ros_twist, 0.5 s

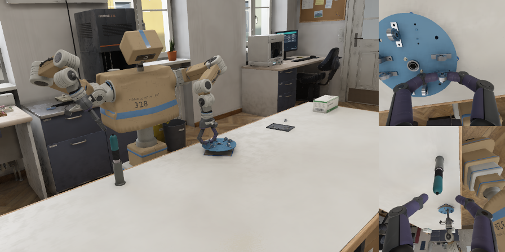R 350 -399 276, 10 43 -90, -97 25 1, 56, tips 0 -36 146, 0 36 146. L 407 136 47, 0 0 -100, -14 -99 0, 14, tips 0 16 130, 0 -14 130. Base. Camera 1535 -876 643, -75 59 -31, 64 77 -7

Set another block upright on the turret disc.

right_twist: {linear: {x: 0.000, y: 0.000, z: 0.000}, angular: {x: 0.00, y: 0.00, z: 0.00}}
right_gripper: {position: 0.056}
right_thumb: {thumb_x: 0.000, thumb_y: 0.000, thumb_z: 0.000}
right_index: {index_x: 0.000, index_y: 0.000, index_z: 0.000}
left_twist: {linear: {x: 0.000, y: 0.000, z: -0.010}, angular: {x: 0.02, y: 0.00, z: 0.00}}
left_gripper: {position: 0.000}
left_thumb: {thumb_x: 0.000, thumb_y: 0.000, thumb_z: 0.000}
left_index: {index_x: 0.000, index_y: 0.000, index_z: 0.000}
cmd_vel: {linear: {x: 0.000, y: 0.000}, angular: {z: 0.000}}
